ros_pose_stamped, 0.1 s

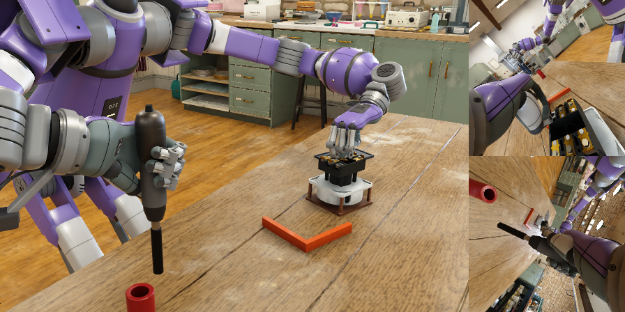R 570 -335 1031, 82 45 -35, -51 85 -11, 0, tips 64 96 79, 21 34 79, 5 30 66, -11 29 67. L 532 197 880, -1 -32 -95, 23 92 -31, 0, tips 18 -41 105, 20 -53 107, 7 -45 63, -10 -44 56. Base. Camera 883 -711 1254, -53 77 -36, 82 57 0
right_pose: {position: {x: 0.5697, y: -0.3350, z: 1.0309}, orientation: {x: -0.250, y: 0.783, z: 0.107, w: 0.560}}
right_gripper: {position: 0.0000}
right_thumb: {thumb_x: 0.0640, thumb_y: 0.0965, thumb_z: 0.0789}
right_index: {index_x: 0.0209, index_y: 0.0344, index_z: 0.0790}
right_middle: {middle_x: 0.0052, middle_y: 0.0296, middle_z: 0.0660}
right_ring: {ring_x: -0.0114, ring_y: 0.0294, ring_z: 0.0667}
left_pose: {position: {x: 0.5317, y: 0.1975, z: 0.8798}, orientation: {x: 0.114, y: 0.980, z: -0.162, w: 0.015}}
left_gripper: {position: 0.0000}
left_thumb: {thumb_x: 0.0182, thumb_y: -0.0411, thumb_z: 0.1054}
left_index: {index_x: 0.0196, index_y: -0.0532, index_z: 0.1070}
left_middle: {middle_x: 0.0066, middle_y: -0.0450, middle_z: 0.0627}
left_ring: {ring_x: -0.0100, ring_y: -0.0437, ring_z: 0.0555}
base: {forward: 0.0000, left: 0.0000, turn_left: 0.000}

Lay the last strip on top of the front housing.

right_pose: {position: {x: 0.5691, y: -0.3347, z: 1.0317}, orientation: {x: -0.251, y: 0.784, z: 0.106, w: 0.558}}
right_thumb: {thumb_x: 0.0640, thumb_y: 0.0957, thumb_z: 0.0796}
right_index: {index_x: 0.0210, index_y: 0.0344, index_z: 0.0766}
right_middle: {middle_x: 0.0048, middle_y: 0.0312, middle_z: 0.0639}
right_ring: {ring_x: -0.0115, ring_y: 0.0315, ring_z: 0.0619}
left_pose: {position: {x: 0.5309, y: 0.1982, z: 0.8759}, orientation: {x: 0.126, y: 0.978, z: -0.165, w: 0.009}}
left_thumb: {thumb_x: 0.0192, thumb_y: -0.0451, thumb_z: 0.1033}
left_index: {index_x: 0.0201, index_y: -0.0497, index_z: 0.1051}
left_middle: {middle_x: 0.0066, middle_y: -0.0443, middle_z: 0.0634}
base: {forward: 0.0000, left: 0.0001, turn_left: 0.000}
